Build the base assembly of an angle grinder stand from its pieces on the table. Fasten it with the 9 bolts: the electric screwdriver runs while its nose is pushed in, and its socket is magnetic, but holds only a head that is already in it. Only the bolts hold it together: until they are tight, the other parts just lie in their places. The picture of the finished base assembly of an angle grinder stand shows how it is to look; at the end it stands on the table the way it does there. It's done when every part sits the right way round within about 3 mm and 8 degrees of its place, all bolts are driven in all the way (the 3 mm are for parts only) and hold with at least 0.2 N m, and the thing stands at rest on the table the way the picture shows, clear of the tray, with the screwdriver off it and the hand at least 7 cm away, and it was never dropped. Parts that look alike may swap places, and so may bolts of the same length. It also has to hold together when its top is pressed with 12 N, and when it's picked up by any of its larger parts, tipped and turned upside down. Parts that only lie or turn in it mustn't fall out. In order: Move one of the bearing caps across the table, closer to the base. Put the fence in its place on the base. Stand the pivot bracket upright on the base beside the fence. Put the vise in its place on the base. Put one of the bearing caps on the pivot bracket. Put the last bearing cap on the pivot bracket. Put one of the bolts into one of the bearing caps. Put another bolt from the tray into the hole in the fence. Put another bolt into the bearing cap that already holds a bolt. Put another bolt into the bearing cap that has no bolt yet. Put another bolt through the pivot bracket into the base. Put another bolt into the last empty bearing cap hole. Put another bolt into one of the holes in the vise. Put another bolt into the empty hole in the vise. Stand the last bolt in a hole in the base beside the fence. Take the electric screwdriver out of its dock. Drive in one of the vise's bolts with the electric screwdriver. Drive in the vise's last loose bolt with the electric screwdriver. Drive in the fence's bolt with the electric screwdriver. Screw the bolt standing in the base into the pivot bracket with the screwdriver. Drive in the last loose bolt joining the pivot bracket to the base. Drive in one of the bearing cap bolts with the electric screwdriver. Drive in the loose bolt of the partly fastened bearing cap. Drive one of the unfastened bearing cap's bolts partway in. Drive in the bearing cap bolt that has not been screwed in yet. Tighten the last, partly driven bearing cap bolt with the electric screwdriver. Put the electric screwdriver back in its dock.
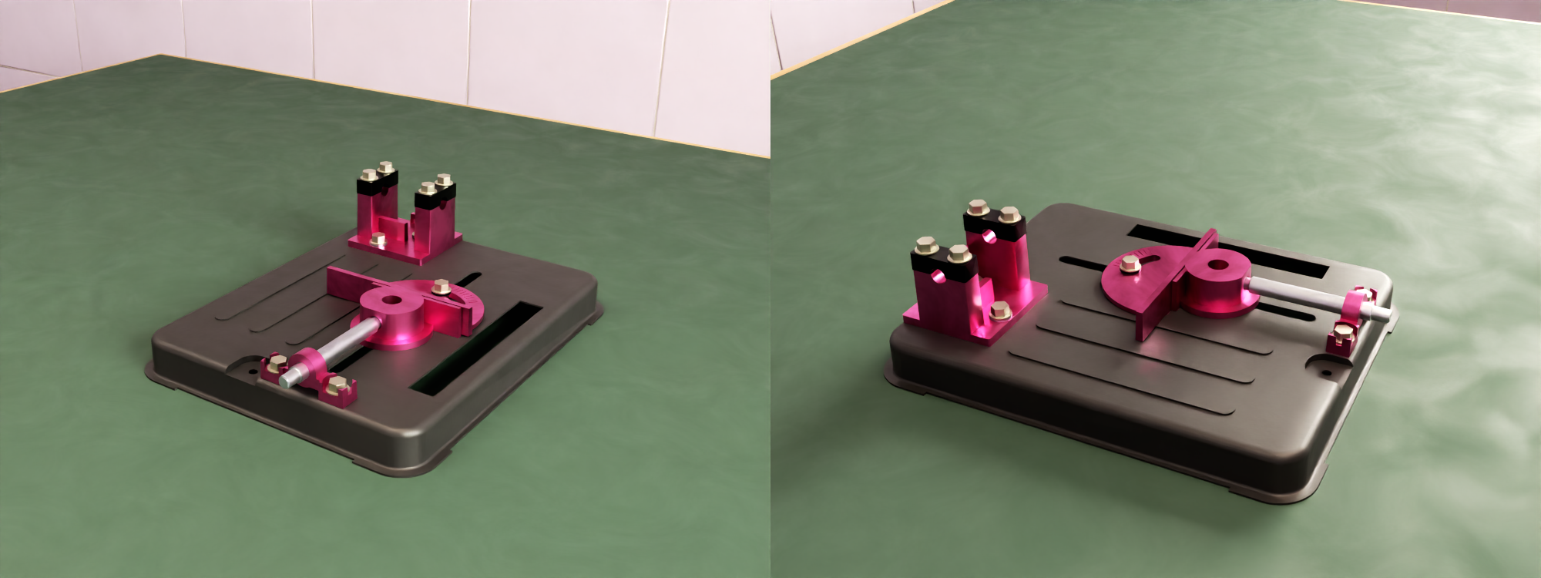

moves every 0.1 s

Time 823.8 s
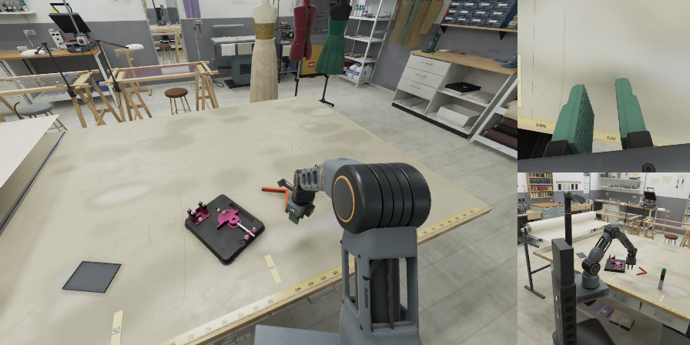C539 R536656371496600506568499573023e542553302

R504500500 B521502580
R507500500500501500500 B519502575
R509500500500502500500 B517502569
R511500501500503500500 B516502563
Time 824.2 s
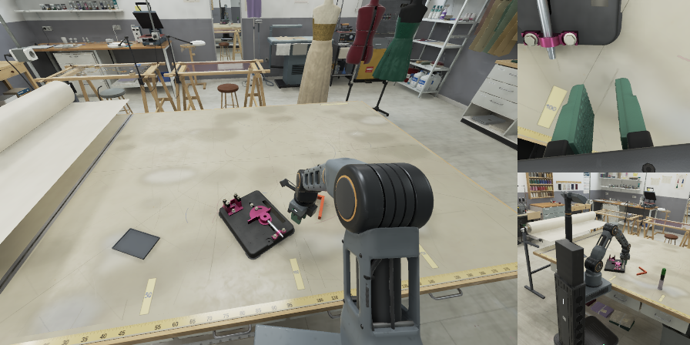C539 R538656371496600506569499573023e542553302

R512500501500503500500 B515502556
R513500500500503500500 B513501548
R515500500500503500500 B510501540
R517499500500504500500 B509501533
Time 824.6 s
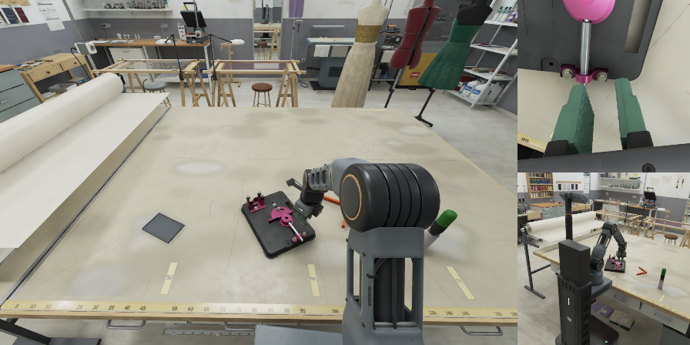C539 R544656371496600506572499569023e545553302

R516500500500504500500 B507501525
R517500499500504500500 B504501516
R518500498500504500500 B501501508
R517499498500504500500
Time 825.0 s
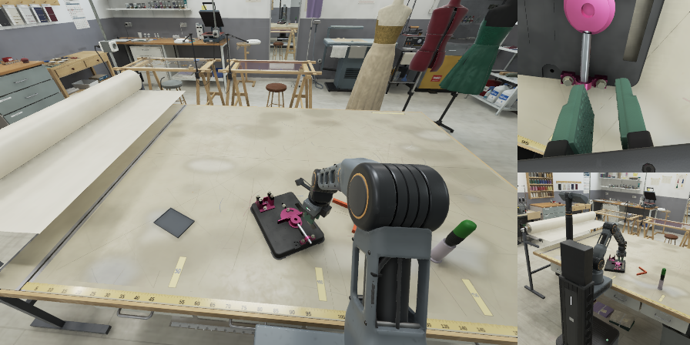C539 R551656371496600506576499565023e548553301

R514500500500503500500
R509500500500502500500
R505500499
hold
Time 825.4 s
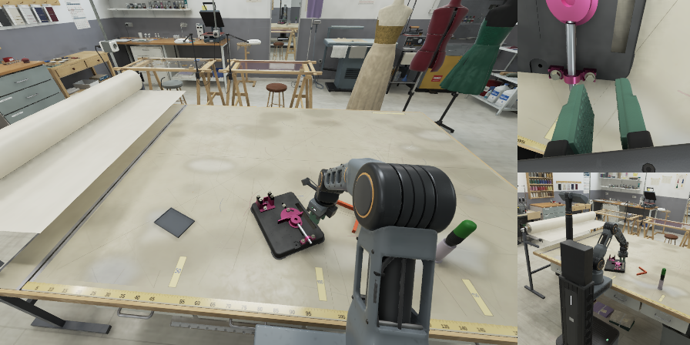C539 R555656370496600506578499562023e550553301

R501500500
hold
hold
hold
hold
B500500500
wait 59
R504498499500500500533
R514493498501501501500
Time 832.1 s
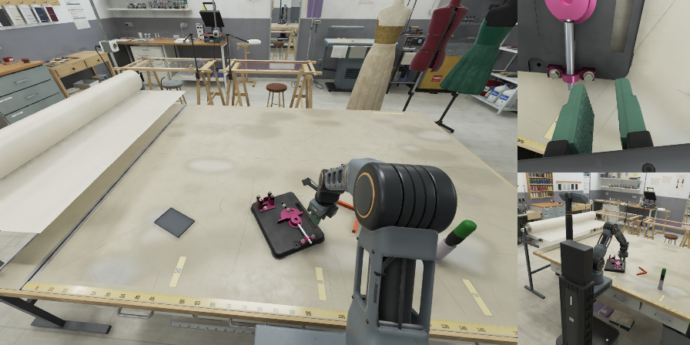C539 R556656370496600506578499562023e550553301

R527487496502502501500
R538482494502503501500
R545480492502503502500
R549479492503504502500
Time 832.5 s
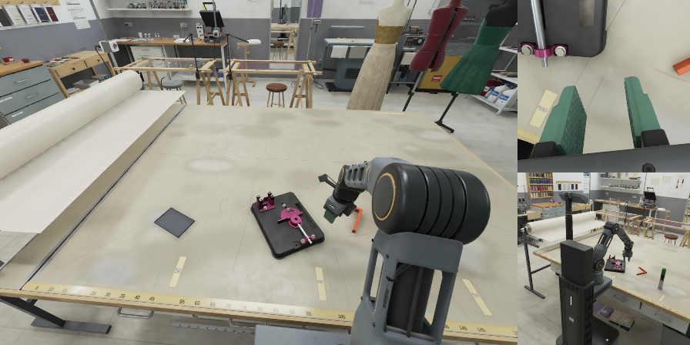C539 R570649368494599510581499559042e556550296

R550479491503504502500
R550478491503504501500
R551479491502503501500
R553479492503504502500
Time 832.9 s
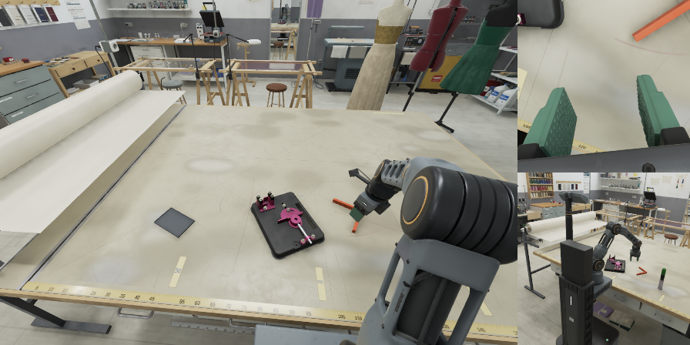C539 R589641364493599514583498555056e562549291

R553481491503504502500
R553482491503504502500
R553483491503504501500
R554485492503504501500
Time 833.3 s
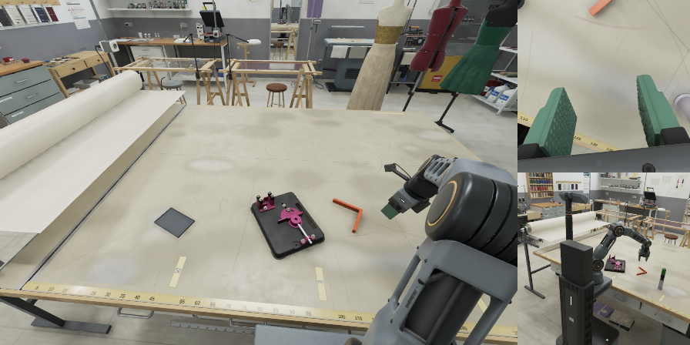C539 R614632360490598519587499550056e571551289

R554487492503504502500
R555489492503504502500
R555491492503504502500
R554493491503504502500
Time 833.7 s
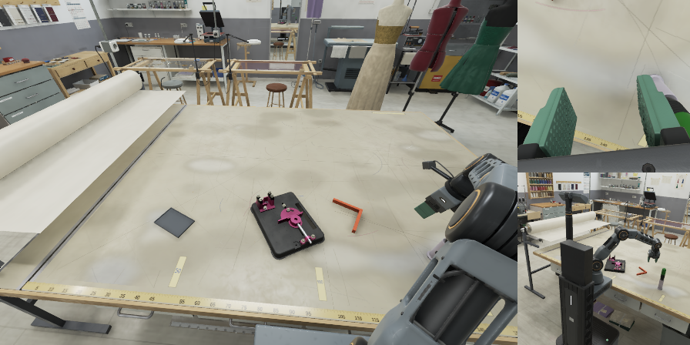C539 R637627357488596524589500545056e582557290

R555495491503504502500
R557497491503504501500
R550501492503503501500
R535507494502503501500
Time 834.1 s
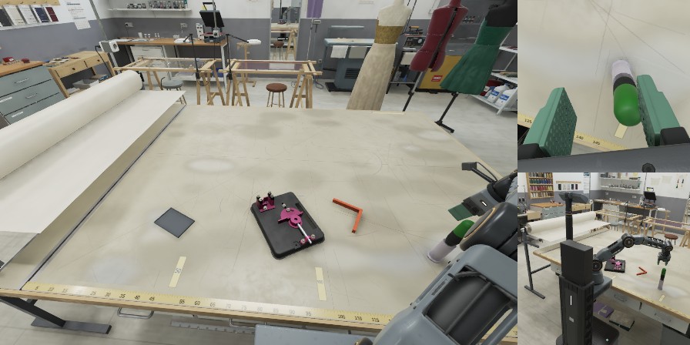C539 R659625353487595529592500540056e596569291

R519510496
R507507499501501500500
hold
hold
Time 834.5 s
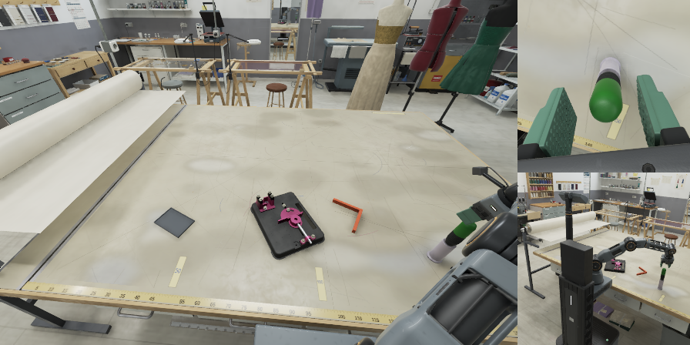C539 R664628352487594530592501538056e600573291

hold
hold
hold
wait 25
R500507499
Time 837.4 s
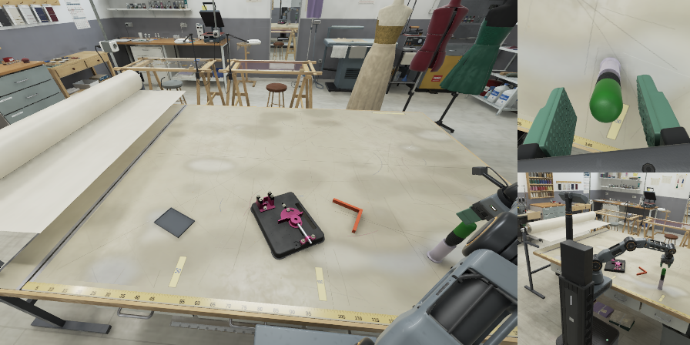C539 R664628352487594530592500538056e600573291

R500518497
R500527497
R499532499
R498528500
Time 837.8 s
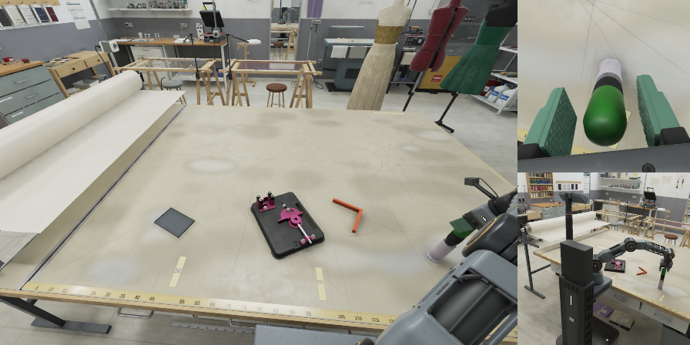C539 R664640351487594530592500538056e601574291

R499522500
R500512500
hold
hold
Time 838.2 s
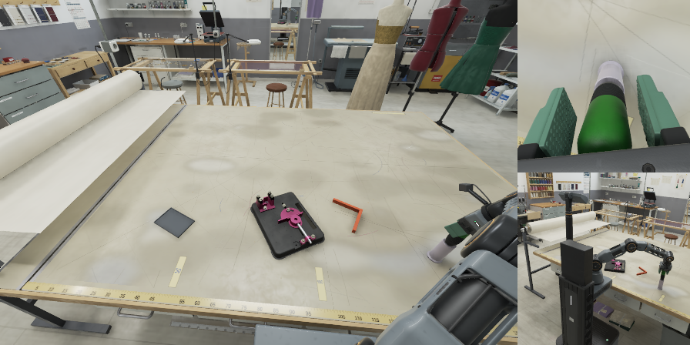C539 R664644351487594530592500538056e601576292

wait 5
R500500500500500500471
hold
hold
hold
hold
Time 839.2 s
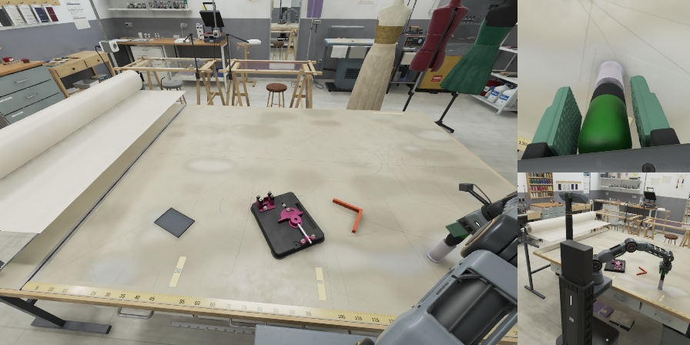C539 R664644351487594530592500538042e601576292

hold
hold
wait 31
R500495500
R500488500
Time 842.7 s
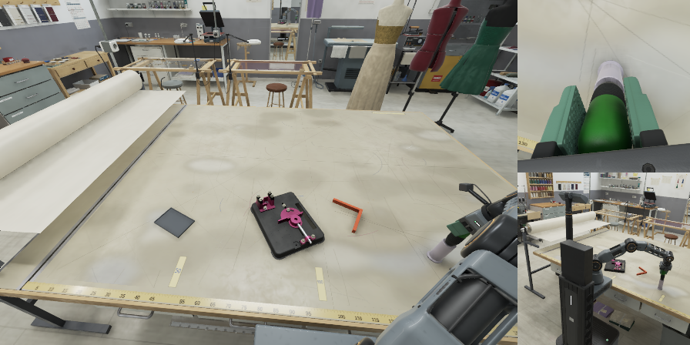C539 R664644351487594530592500538036e601576292

R500474499
R500463498
R500453499
R500446501
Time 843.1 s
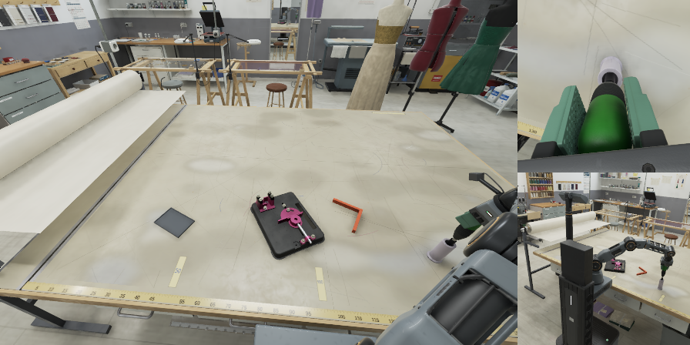C539 R664630351487594530592500538036e599572290

R495444501
R488445500500499500500
R474453501500498499500
R461465502500497499500
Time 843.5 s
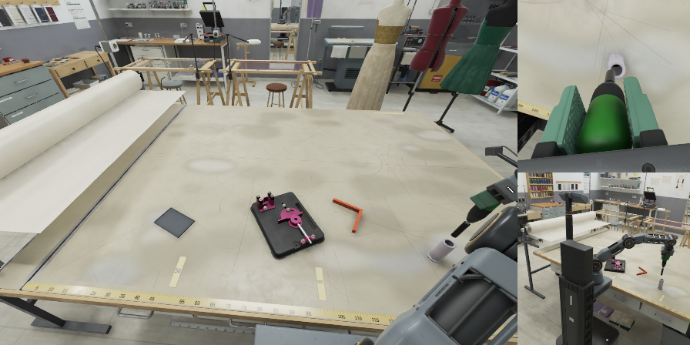C539 R659608351487594530592500539036e595566289

R450482504500497500500
R446494505500497500500
R445503505500496500500
R443507505500496501500
